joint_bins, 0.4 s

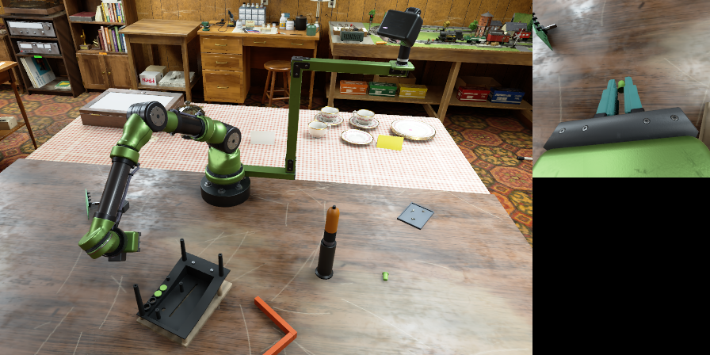R joints 32 54 20 78 -71 119 -51, 332 -191 812, -72 -9 -69, -12 99 0, 16. Camera 1036 231 1515, -83 -7 -55, -10 99 2

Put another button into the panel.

142 114 153 131 166 85 182 37
